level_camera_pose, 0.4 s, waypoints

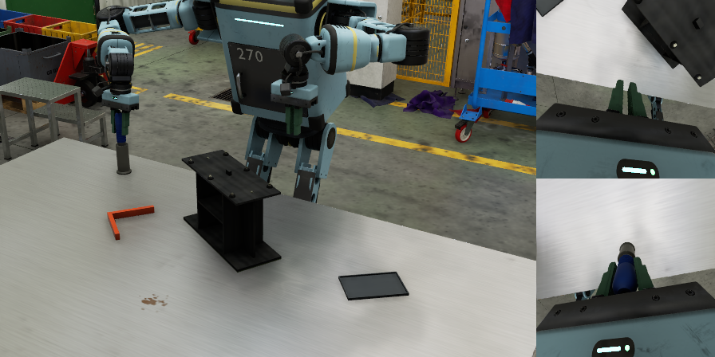R -459 821 2101, -7 99 -12, -86 0 50, 29. L 71 670 1726, 0 100 -1, -86 1 50, 10. Base. Camera 966, 0 42 91, 100 -1 0
R385705775493599488414500550029 L518667682500600499414501550010 B500500500

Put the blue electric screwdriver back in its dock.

R385705775493599488413500549054 L518668682500600499414501550010
